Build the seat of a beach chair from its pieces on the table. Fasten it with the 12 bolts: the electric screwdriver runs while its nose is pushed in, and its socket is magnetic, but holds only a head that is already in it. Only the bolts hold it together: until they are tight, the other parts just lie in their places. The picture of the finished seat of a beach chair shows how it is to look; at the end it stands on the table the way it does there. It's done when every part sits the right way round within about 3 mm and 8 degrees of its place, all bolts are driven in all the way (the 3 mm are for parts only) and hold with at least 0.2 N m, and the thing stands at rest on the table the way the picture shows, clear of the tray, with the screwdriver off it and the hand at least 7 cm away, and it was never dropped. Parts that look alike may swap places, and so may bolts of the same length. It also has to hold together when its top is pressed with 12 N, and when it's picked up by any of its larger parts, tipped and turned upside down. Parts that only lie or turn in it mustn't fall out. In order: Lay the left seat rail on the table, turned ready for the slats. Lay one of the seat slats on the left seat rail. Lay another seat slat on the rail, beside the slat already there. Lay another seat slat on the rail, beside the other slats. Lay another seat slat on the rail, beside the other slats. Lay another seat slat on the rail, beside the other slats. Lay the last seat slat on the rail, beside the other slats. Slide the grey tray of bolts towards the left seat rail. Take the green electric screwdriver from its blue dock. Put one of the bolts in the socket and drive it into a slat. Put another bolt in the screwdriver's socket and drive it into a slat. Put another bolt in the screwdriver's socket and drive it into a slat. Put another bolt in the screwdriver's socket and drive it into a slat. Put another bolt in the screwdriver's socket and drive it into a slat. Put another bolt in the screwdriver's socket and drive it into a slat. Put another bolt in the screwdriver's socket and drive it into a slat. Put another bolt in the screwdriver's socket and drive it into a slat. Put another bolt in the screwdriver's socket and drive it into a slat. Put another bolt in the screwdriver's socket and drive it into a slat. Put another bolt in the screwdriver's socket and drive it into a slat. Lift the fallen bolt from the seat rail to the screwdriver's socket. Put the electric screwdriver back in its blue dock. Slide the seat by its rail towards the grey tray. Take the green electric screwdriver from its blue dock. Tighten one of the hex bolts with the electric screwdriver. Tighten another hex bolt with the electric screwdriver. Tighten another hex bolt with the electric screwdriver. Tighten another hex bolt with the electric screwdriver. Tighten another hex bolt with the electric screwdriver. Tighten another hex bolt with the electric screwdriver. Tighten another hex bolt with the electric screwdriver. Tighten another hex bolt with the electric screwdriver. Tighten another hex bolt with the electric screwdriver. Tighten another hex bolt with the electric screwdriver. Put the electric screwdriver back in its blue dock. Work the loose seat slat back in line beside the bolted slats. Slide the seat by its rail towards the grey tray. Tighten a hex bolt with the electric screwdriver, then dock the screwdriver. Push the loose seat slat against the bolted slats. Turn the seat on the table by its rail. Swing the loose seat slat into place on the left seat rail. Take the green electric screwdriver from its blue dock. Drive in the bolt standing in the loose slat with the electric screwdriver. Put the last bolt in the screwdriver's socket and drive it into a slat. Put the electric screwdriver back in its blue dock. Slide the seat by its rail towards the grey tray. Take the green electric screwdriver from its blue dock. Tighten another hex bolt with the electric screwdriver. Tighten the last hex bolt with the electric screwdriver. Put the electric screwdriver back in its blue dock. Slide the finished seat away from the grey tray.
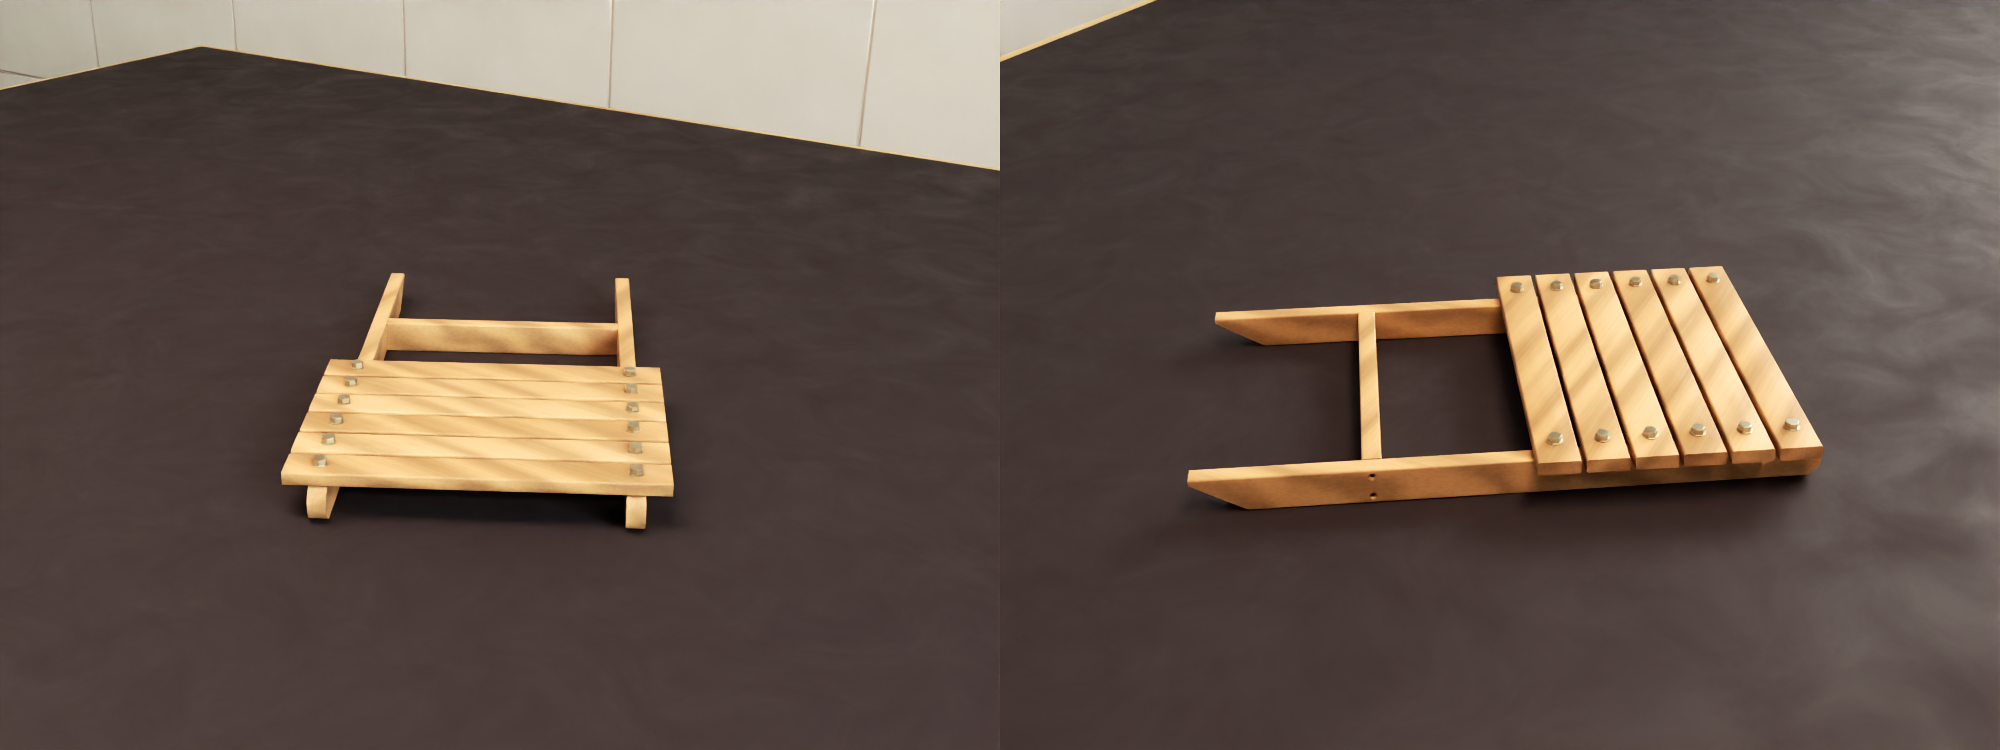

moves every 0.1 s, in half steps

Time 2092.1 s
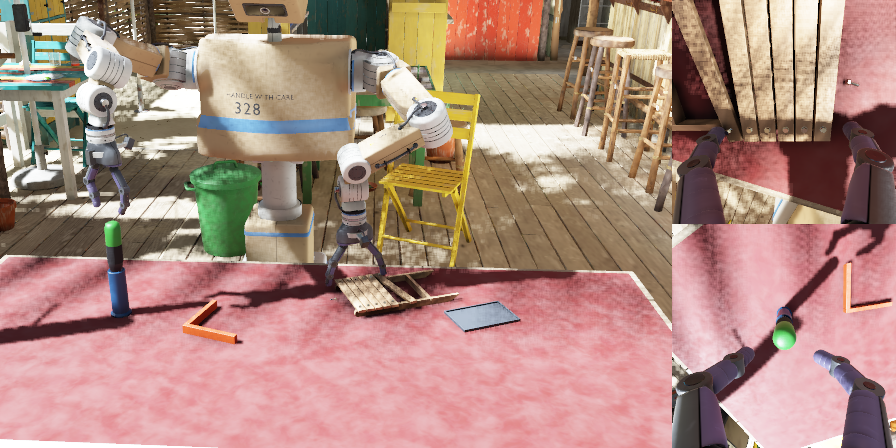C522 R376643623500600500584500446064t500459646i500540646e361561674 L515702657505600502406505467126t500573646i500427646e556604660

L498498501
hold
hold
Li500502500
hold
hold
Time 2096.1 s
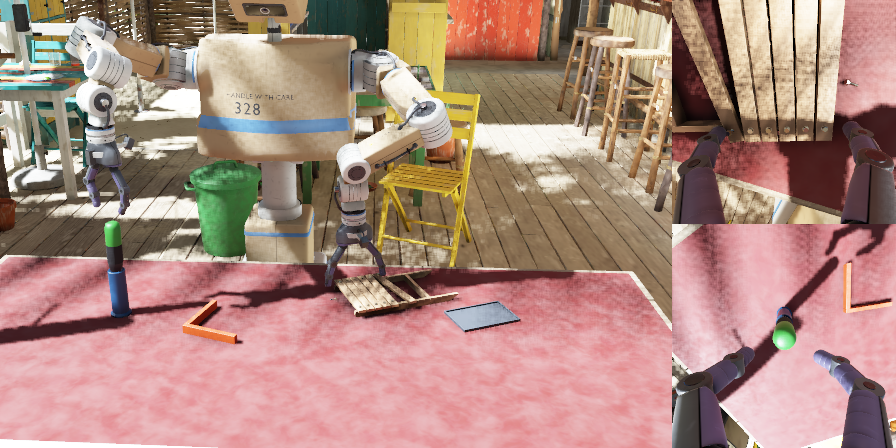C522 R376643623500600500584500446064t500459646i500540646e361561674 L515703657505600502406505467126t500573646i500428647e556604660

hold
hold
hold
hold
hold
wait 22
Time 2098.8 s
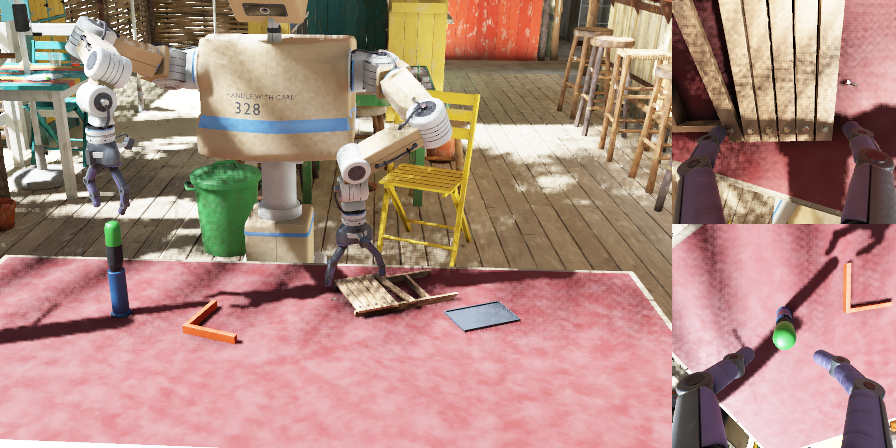C522 R376643623500600500584500446064t500459646i500540646e361561674 L515703657505600502406505467126t500573646i500428647e556604660

hold
hold
hold
hold
hold
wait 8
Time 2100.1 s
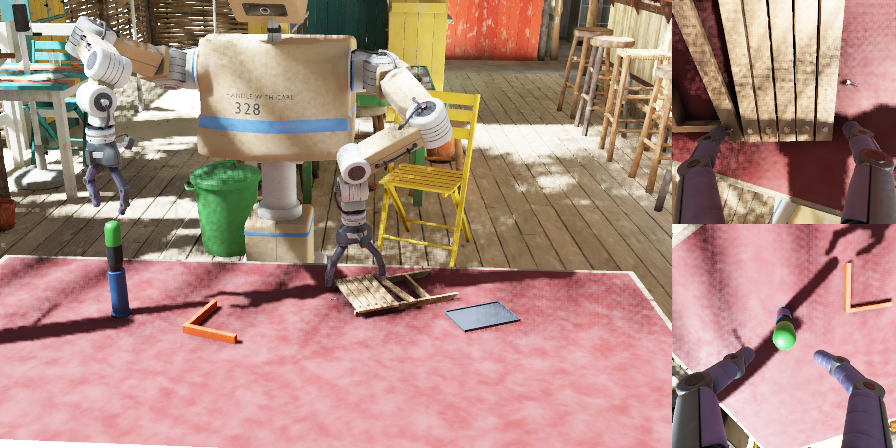C522 R376643623500600500584500446064t500459646i500540646e361561674 L515703657505600502406505467126t500573646i500428647e556604660

hold
hold
hold
hold
hold
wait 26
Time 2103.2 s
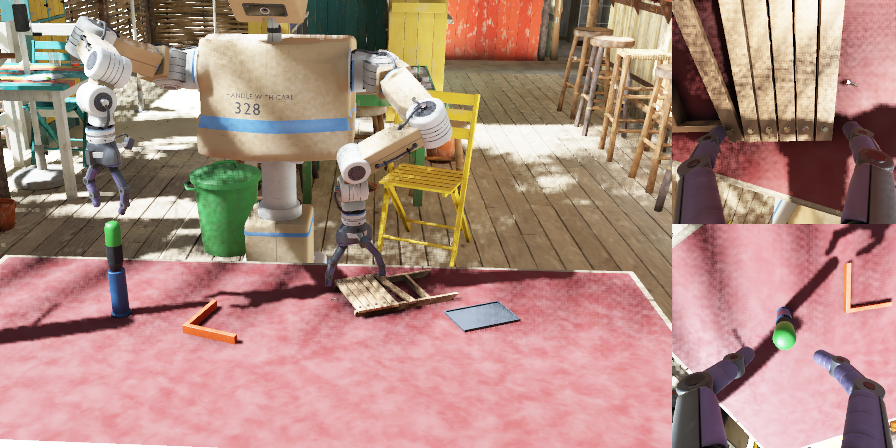C522 R376643623500600500584500446064t500459646i500540646e361561674 L515703657505600502406505467126t500573646i500428647e556604660

hold
hold
hold
hold
hold
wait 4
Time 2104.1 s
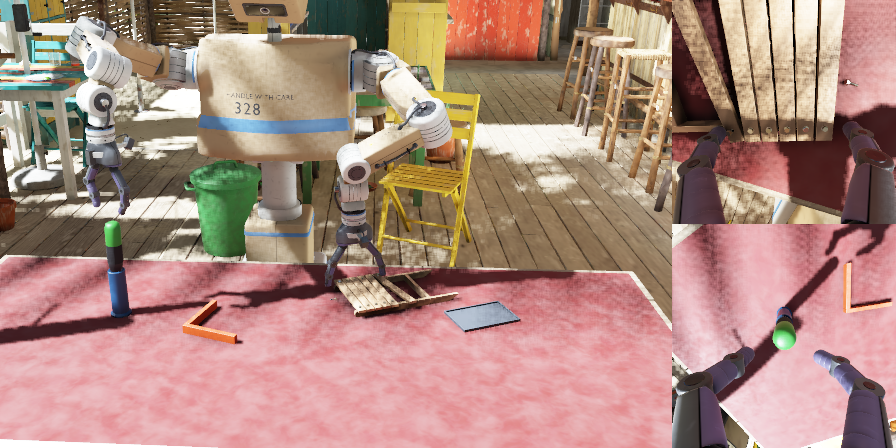C522 R376643623500600500584500446064t500459646i500540646e361561674 L515703657505600502406505467126t500573646i500428647e556604660

hold
hold
hold
hold
hold
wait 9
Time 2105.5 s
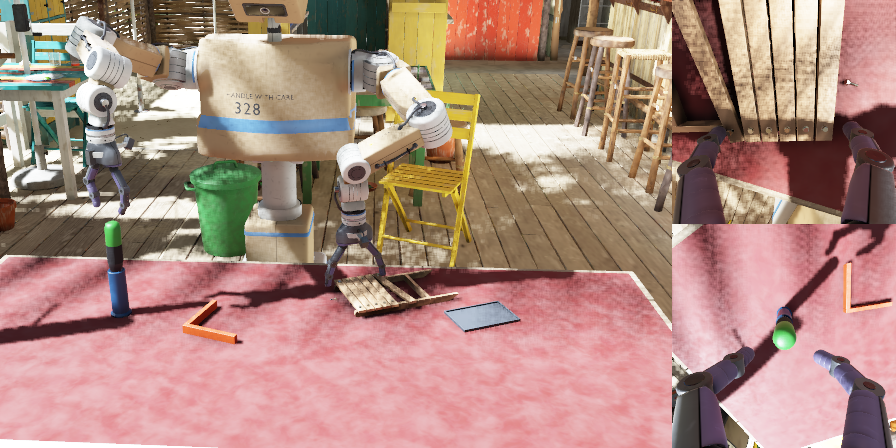C522 R376643623500600500584500446064t500459646i500540646e361561674 L515703657505600502406505467126t500573646i500428647e556604660

Lt500498500i500502500
L500496500500498500500t500496501i500505502
L502496499500496500500t500492503i500512504
L503496501t500489503i500519504
L504496502t500490503i500518504
L502496503499500498500t500492501i500516503
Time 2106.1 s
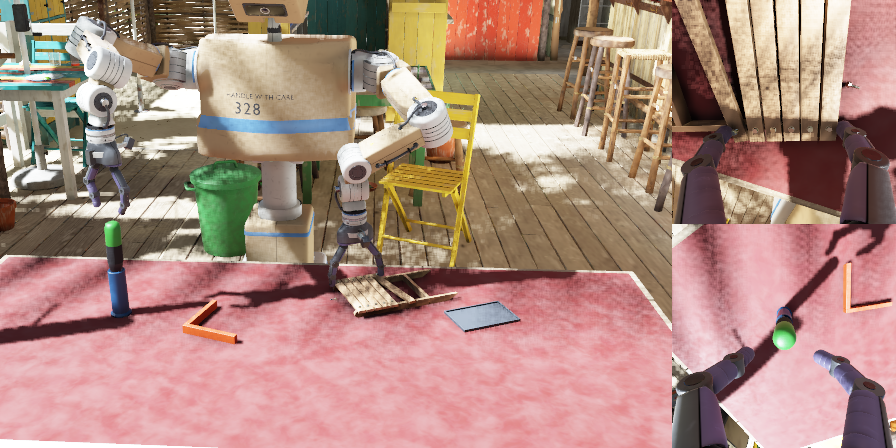C522 R376643623500600500584500446064t500459646i500540646e361561674 L515702657505600502406505465114t500566648i500435649e557604660

L503498505i500514503
hold
Lt500492502i500512503
L502496503t500491502i500512502
L502496503502500499500t500489503i500515503
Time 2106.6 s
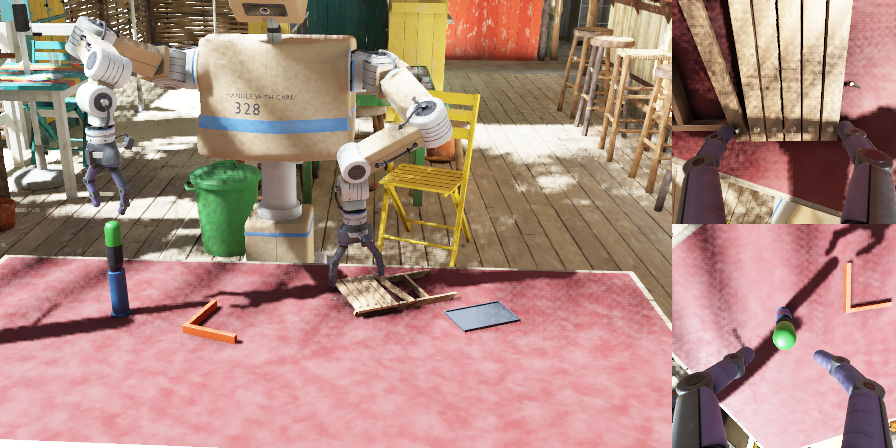C522 R376643623500600500584500446064t500459646i500540646e361561674 L516702657506600502406506465114t500566648i500436649e556604660

Lt500488502i500517502
Lt500486502i500518502
hold
L501498502t500485502
Lt500486502i500518502
hold
hold
hold
hold
hold
Lt500486502
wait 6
Li500517502
hold
hold
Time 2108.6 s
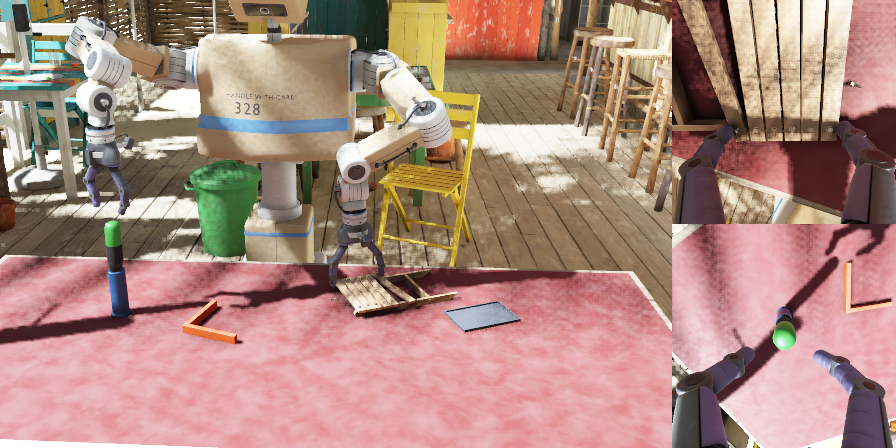C522 R376643623500600500584500446064t500459646i500540646e361561674 L516702657506600502406507466113t500565647i500436648e556604660

hold
Lt500485501i500519501
Lt500487501i500516501
Lt500493501i500508501
Lt500495501i500504501
hold
hold
Lt500495501
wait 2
Lt500495500i500508501
hold
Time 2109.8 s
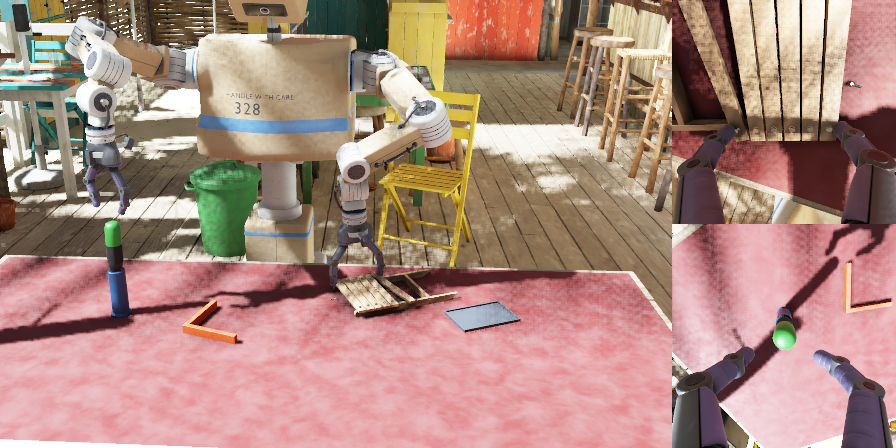C522 R376643623500600500584500446064t500459646i500540646e361561674 L516702657506600502406507465107t500563647i500439648e556604660

hold
Lt500494501
Lt500501500i500498499
Lt500501499
hold
Li500499499
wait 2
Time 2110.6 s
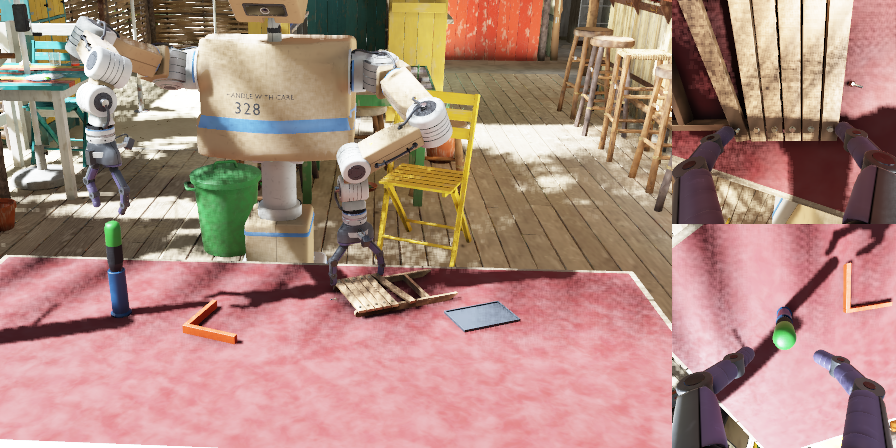C522 R376643623500600500584500446064t500459646i500540646e361561674 L516702657506600502406507465110t500564646i500437646e556604660

hold
hold
hold
hold
hold
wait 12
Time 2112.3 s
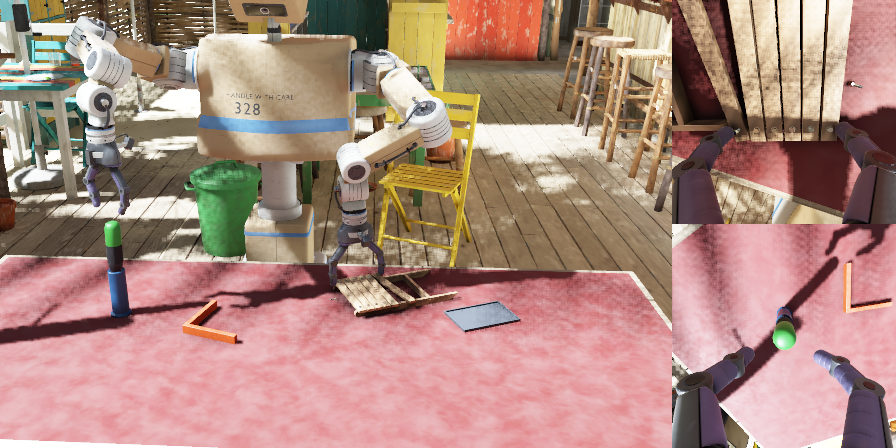C522 R376643623500600500584500446064t500459646i500540646e361561674 L516702657506600502406507465111t500564645i500436646e556604660

hold
Li500501501
hold
hold
hold
